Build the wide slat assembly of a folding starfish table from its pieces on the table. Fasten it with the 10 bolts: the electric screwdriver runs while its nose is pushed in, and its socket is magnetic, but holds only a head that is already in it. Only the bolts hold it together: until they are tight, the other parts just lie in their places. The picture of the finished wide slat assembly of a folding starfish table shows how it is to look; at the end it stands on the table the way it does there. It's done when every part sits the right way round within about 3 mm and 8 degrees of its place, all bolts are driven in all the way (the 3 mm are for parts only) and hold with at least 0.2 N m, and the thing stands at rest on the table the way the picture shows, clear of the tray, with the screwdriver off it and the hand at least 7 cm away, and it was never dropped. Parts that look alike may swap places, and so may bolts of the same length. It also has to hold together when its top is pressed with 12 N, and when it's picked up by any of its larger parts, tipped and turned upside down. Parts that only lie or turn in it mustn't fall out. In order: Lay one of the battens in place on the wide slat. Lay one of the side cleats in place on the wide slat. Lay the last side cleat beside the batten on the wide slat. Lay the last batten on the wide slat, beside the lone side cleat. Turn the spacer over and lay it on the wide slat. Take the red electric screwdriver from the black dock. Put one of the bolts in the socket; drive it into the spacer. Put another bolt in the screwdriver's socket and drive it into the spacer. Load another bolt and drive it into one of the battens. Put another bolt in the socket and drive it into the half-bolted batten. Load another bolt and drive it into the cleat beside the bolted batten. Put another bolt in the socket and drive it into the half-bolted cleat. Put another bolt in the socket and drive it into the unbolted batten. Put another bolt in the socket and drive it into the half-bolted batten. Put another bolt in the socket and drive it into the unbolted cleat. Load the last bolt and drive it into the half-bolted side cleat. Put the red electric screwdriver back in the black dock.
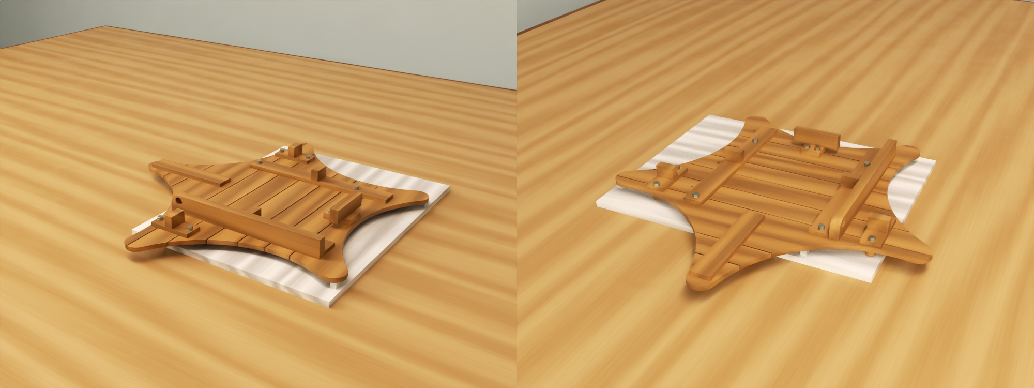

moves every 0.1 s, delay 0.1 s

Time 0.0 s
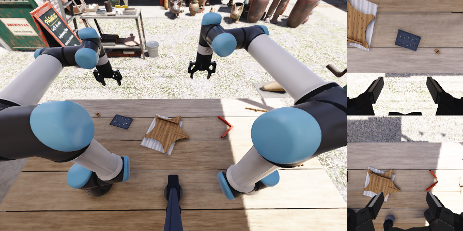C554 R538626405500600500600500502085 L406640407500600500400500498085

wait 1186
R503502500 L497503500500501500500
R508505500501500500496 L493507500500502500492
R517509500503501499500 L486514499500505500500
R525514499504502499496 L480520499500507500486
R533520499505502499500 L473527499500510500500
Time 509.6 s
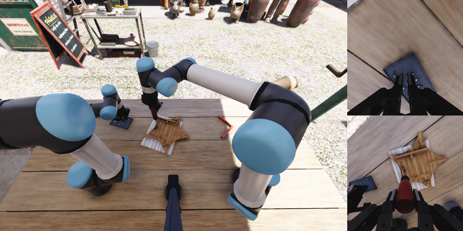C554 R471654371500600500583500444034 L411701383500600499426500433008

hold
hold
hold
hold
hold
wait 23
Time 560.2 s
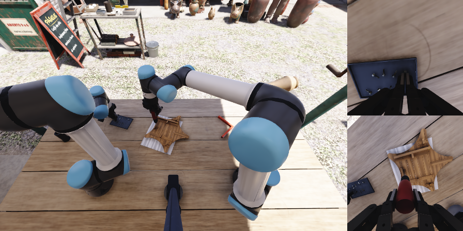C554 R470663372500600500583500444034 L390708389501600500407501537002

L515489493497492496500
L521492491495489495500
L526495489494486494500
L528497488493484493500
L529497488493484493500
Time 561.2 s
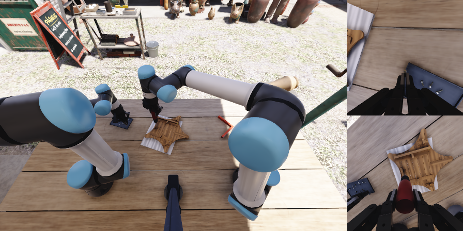C554 R470663372500600500583500444034 L417702377523596483403521485002

L529498488490485495500
L528498488490486495500
L529497487489486495500
L529497487488485496500
L529498487488485496500
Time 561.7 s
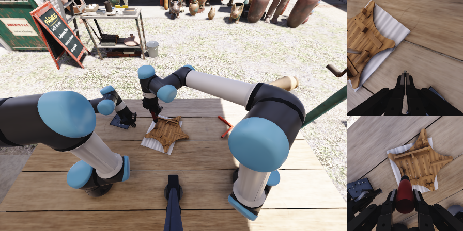C554 R470663372500600500583500444034 L433700370537589474414523455002

L529498487488486496500
L528498488488487496500
L527499488487487497500
L524501489487487497500
L520504490487488497500
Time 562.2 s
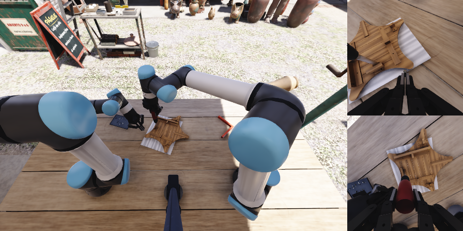C554 R470663372500600500583500444034 L448699364549580465429513430002

L516508491488489497500
L511510493490491498500
L507510496492493499500
L504508498495495499500
L502507499
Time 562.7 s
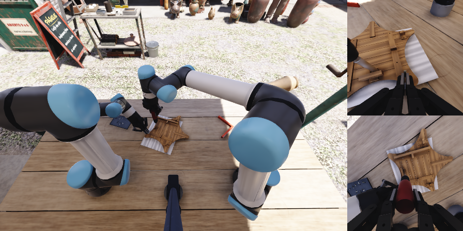C554 R470663372500600500583500444034 L455704360558571460443500418002

L501505500
L500503500
hold
hold
hold
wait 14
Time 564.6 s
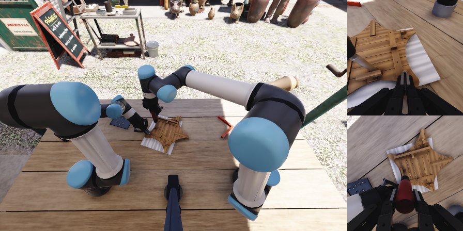C554 R470663372500600500583500444034 L455705360559570460444500417002

hold
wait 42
R500503500
R500501500
R500497499
R500492499
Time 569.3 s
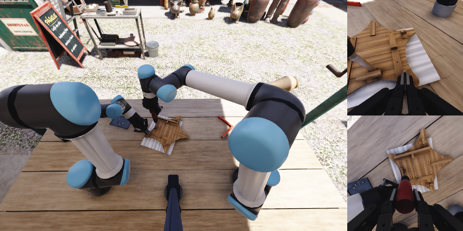C554 R470662372500600500583500444034 L455705360559570460444500417002

R499483500 L500500500
R498471500 L500497500
R497462500 L499492502498500498500
R495456501 L498488504496500495500
R490457501 L498486508493500491500
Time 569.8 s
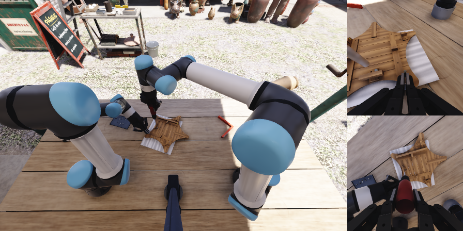C554 R469649371500600500583500444034 L455703360560569459444500417002

R484462501 L497487511491501487500
R476472501 L496488513489501485500
R468481502 L496488513489500484500
R470490502 L495488514489500483500
R479495502 L495488514488500483500
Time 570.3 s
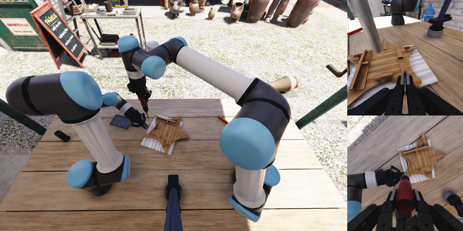C554 R457633372500600500583500444034 L453695367574545450444500417002

R489498501500500501500 L496488513488500484500
R496499500 L496489512489500485500
L497492511492500488500
L498495507495500491500
L499497503497501495500
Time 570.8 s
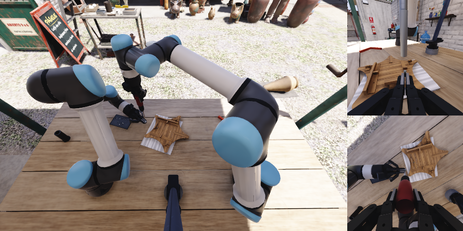C554 R453632372500600500583500444034 L451690373582516445444500417002

L499499501
hold
L500500500
hold
hold
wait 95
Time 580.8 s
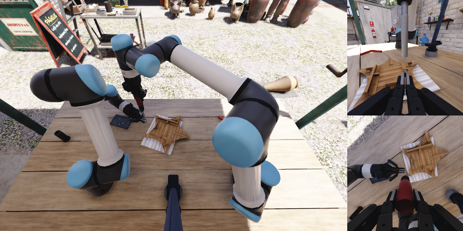C554 R453632372500600500583500444034 L451689373582512444443500418002

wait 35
R499502500
R499507500
R500511499
R501513499
R500511500
R500509500
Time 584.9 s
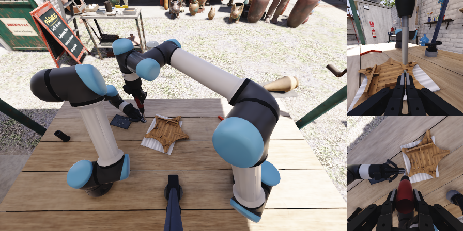C554 R453637372500600500583500444034 L451689373582512444443500418002

R500506500
R500506500
R500504500
R500504500 L500499500
R500505500
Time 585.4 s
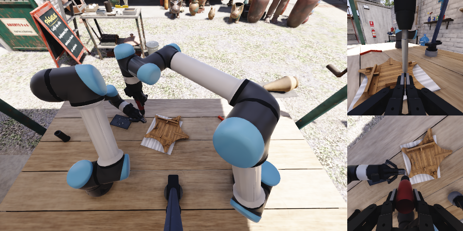C554 R453641372500600500583500444034 L451690373582513444443500418002

R500505500
R500505500
hold
hold
hold
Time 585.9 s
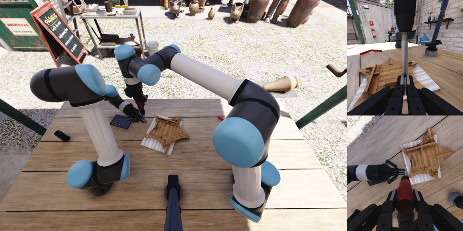C554 R453642372499600500583500444034 L451690373582513444443500418002

hold
R500504500
hold
R499504501
R499504501
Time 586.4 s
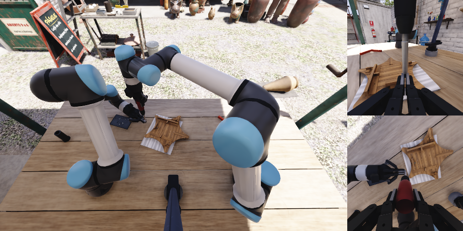C554 R453642372500600500583500444034 L451690373582513444443500418002

hold
R500501500
R500499500
R500500500
R500501500
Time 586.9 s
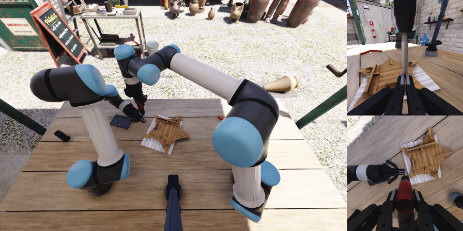C554 R453641372500600500583500444034 L451689373582513444443500418001

R500501500
hold
hold
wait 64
L500499500499500500514
L500499500499500500503
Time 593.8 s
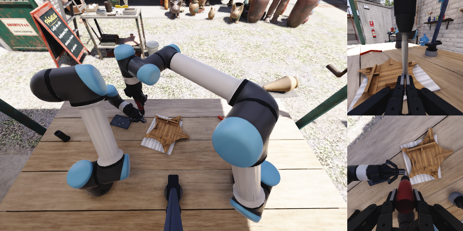C554 R453641372500600500583500444034 L451689373582513444443500418010

L499499501
L496498503
L491496506
L485494509500499501500
R504502499 L480493512500499503500
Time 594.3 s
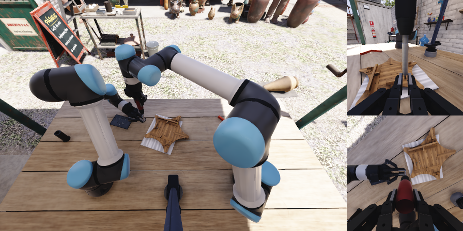C554 R452641373497600501583504444034 L448688375582513444443499418010

R509502499 L476493513500499506500
R515503500 L475495511499499509500
R519500503 L477500507498498513500
R525503503 L480502503498497516500
R529510503 L480504502499497518500
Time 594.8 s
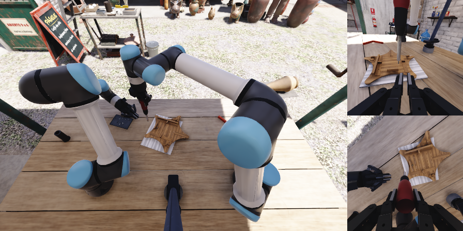C554 R459642373500600500583500444035 L436686380580526446447488416008

R528517503 L481504502500497518500
R522521502 L481504502500496518500
R515520501 L481504501499495518500
R509515500 L481504501500494518500
R505508500 L481505502500494518500
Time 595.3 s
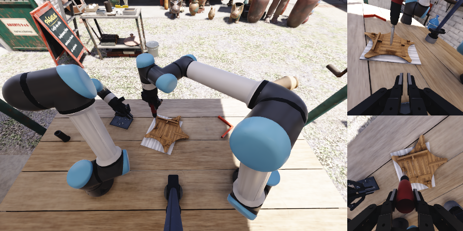C554 R471653374499600499583500444035 L425689381572550452461471413008

L481504502500493518500
L481504502501493517500
L480504502502493517500
L480504501502492517500
L480504502502491517500
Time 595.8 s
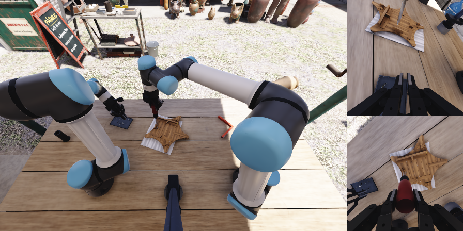C554 R472654374500600500583500444035 L414691382558571461485463409008

L481504502502491517500
L481504502503491516500
L480504502503490516500
L480504502503490516500
L481504502504490515500
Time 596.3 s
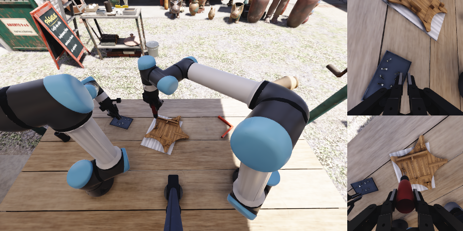C554 R472654375500600500583500444035 L403693383540588473513465407008

L482504501505490515500
L484505502505489515500
L487506502505489514500
L491508501506489513500
L494510500507489513500
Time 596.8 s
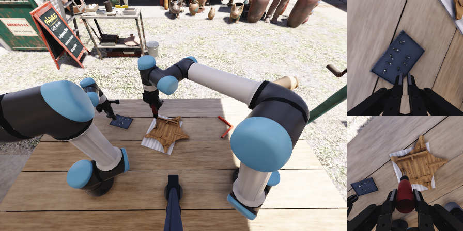C554 R472654374500600500583500444035 L394696384519597487539480410008

L497510500506490512500
L499509500506491511500
L500508500505493509500
L501505500503496505500
L501503500502498503500
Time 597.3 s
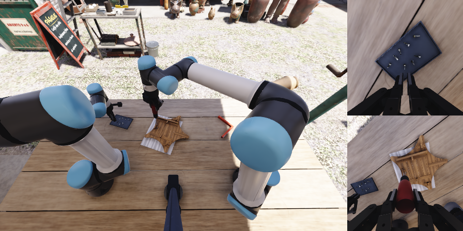C554 R472654374500600500583500444035 L393701384502600498556498417008

hold
hold
hold
hold
hold
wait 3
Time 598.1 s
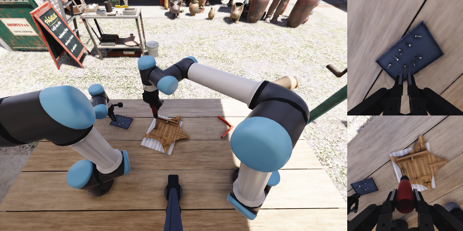C554 R472654374500600500583500444035 L393701384500600500557500418008

hold
hold
hold
hold
hold
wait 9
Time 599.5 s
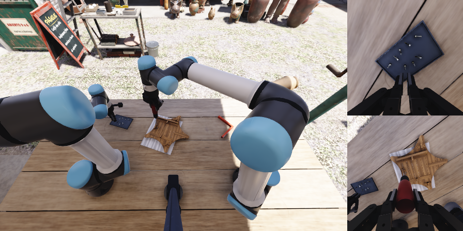C554 R472654374500600500583500444035 L393701384500600500557500418008

hold
hold
hold
hold
hold
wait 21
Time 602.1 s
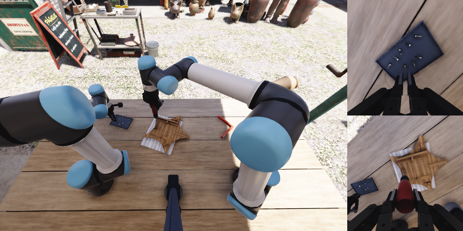C554 R472654374500600500583500444035 L393701384500600500557500418008

hold
hold
hold
hold
hold
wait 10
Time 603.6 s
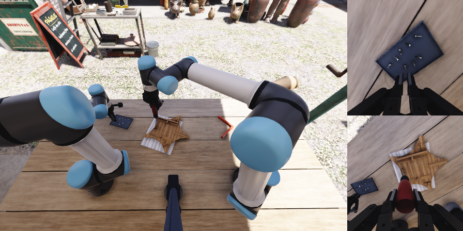C554 R472654374500600500583500444035 L393701384500600500557500418008

hold
hold
hold
hold
hold
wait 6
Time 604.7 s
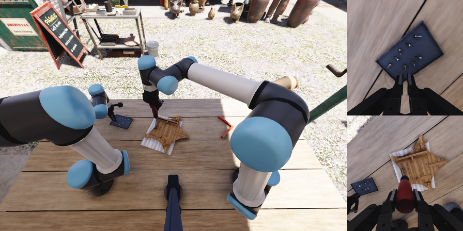C554 R472654374500600500583500444034 L393701384500600500557500418008

hold
hold
hold
hold
hold
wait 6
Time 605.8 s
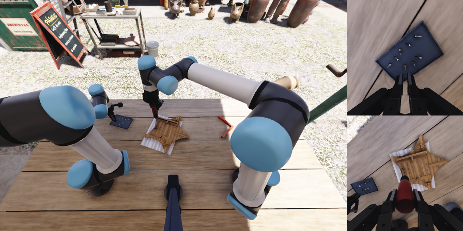C554 R472654374500600500583500444034 L393701384500600500557500418008

hold
hold
hold
hold
hold
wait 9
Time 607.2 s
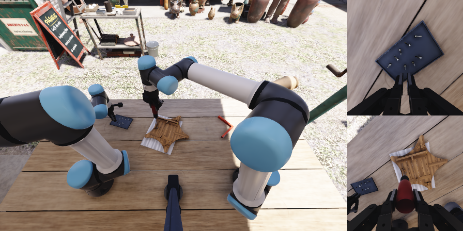C554 R472654374500600500583500444034 L393701384500600500557500418008

hold
hold
hold
hold
hold
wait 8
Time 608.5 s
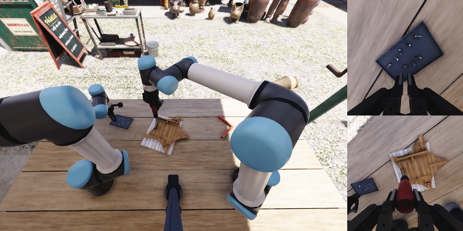C554 R472654374500600500583500444034 L393701384500600500557500418008

hold
hold
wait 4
R500500500
R501503499
R502506498
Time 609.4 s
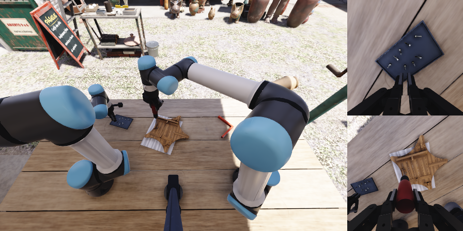C554 R472654374500600500583500444034 L393701384500600500557500418008

R502508498
R501509499
R500510500
R500509500
R500507500
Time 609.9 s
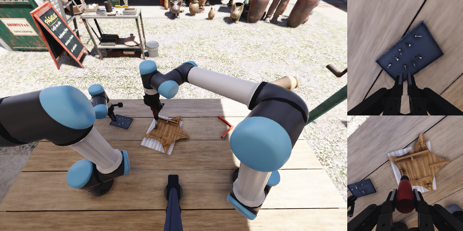C554 R472660374500600500583500444034 L393701384500600500557500418008

R500506500
R500505500
R500505500
hold
R500504500
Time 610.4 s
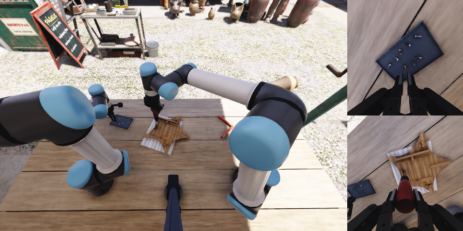C554 R472662374500600499583500444034 L393701384500600500557500418008

hold
hold
hold
hold
hold
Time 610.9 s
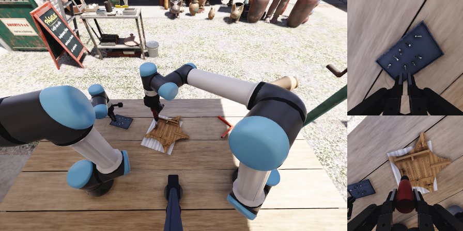C554 R472662374500600500583500444034 L393701384500600500557500418008

hold
hold
R500504499
hold
R501504500
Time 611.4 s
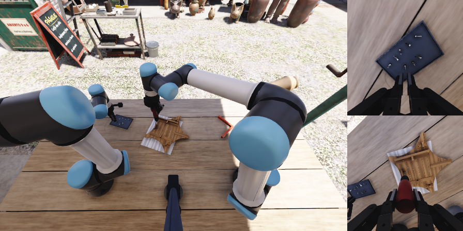C554 R472662374500600500583500444034 L393701384500600500557500418008

R501504500
hold
R500504500
R500504500
hold
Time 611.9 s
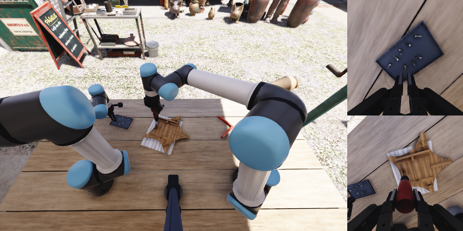C554 R472662374500600500583500444034 L393701384500600500557500418008

hold
R500504500
hold
hold
R501504499
